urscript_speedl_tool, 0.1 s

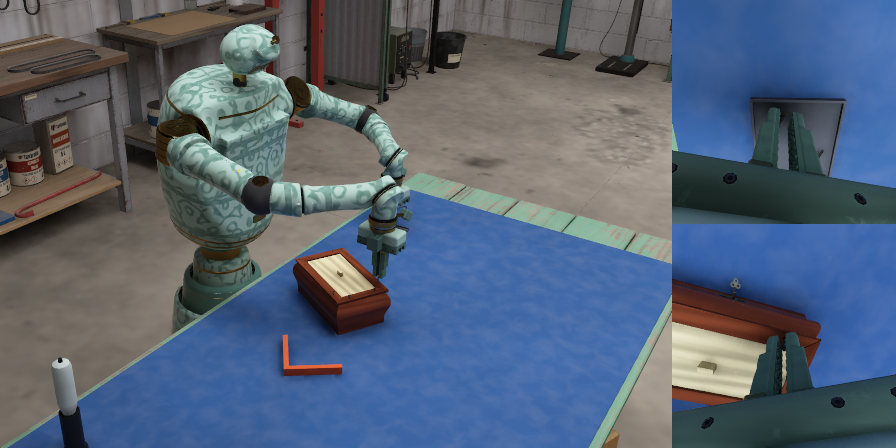R 128 960 1631, -1 100 -1, 83 0 -55, 6. L 189 1061 2118, 0 100 0, 77 0 -64, 11. Base. Camera 1087, 1 45 89, 100 -2 0

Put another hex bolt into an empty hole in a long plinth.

speedl(in_tool([0.001, -0.003, 0.020, 0.00, 0.00, 0.00]), a=5) # right
rq_move(241) # right
speedl(in_tool([0.001, 0.007, 0.026, 0.00, 0.00, 0.00]), a=5) # left
rq_move(230) # left
set_base([0.000, 0.000, 0.00])
